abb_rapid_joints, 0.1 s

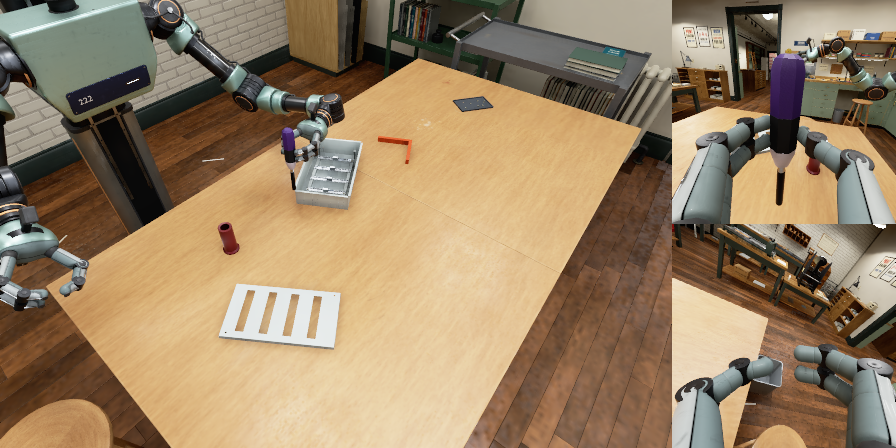R joints 30 29 106 16 -67 74, 701 -404 362, 92 -14 -36, 6 -87 48, 20, tips 0 -19 129, 12 18 131, -12 18 131. L joints 30 25 68 109 -87 10, 607 205 259, 22 -97 -5, -98 -22 1, 24, tips 0 21 145, 12 -20 146, -12 -20 146. Torso joints 689. Base. Camera 1256 -374 877, -45 53 -72, 77 64 -1
T_ROB_R: MoveAbsJ [30.0,29.4,105.8,16.1,-66.6,73.6], vmax, fine, tool0;
T_ROB_R: g_MoveTo 19.5;
T_ROB_R: Set_thumb [0.0,-19.1,129.0];
T_ROB_R: Set_index [11.5,17.6,130.8];
T_ROB_R: Set_middle [-11.5,17.5,130.8];
T_ROB_L: MoveAbsJ [30.4,25.0,67.8,108.6,-87.2,10.4], vmax, fine, tool0;
T_ROB_L: g_MoveTo 24.1;
T_ROB_L: Set_thumb [0.0,20.9,145.4];
T_ROB_L: Set_index [11.5,-20.2,146.3];
T_ROB_L: Set_middle [-11.5,-20.4,146.2];
Set_torso [689.1];
Set_base [0.0,0.0,0.0];

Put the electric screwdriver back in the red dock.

T_ROB_R: MoveAbsJ [30.0,29.0,106.2,15.7,-67.0,73.6], vmax, fine, tool0;
T_ROB_R: Set_thumb [0.0,-18.4,129.0];
T_ROB_R: Set_index [11.5,17.2,130.7];
T_ROB_R: Set_middle [-11.5,17.2,130.8];
T_ROB_L: MoveAbsJ [30.3,25.3,67.8,109.0,-87.3,10.3], vmax, fine, tool0;
T_ROB_L: g_MoveTo 9.3;
T_ROB_L: Set_thumb [0.0,-2.0,135.4];
T_ROB_L: Set_index [11.5,-1.2,139.2];
T_ROB_L: Set_middle [-11.5,-2.3,140.0];
Set_base [2.1,-16.8,0.0];
